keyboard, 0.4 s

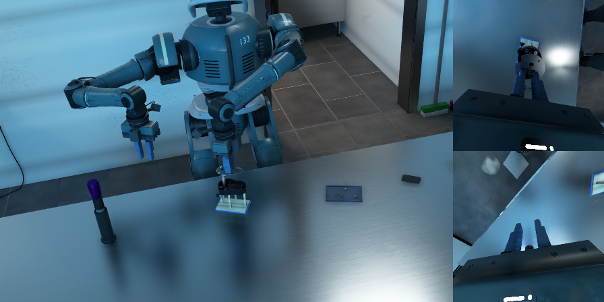R -359 958 1509, 0 100 0, 93 0 -36, 26. L -92 984 1432, 1 100 1, 30 -1 95, 14. Base. Camera 1130, -6 54 84, 99 10 0

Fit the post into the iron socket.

L> d1 f5 z16
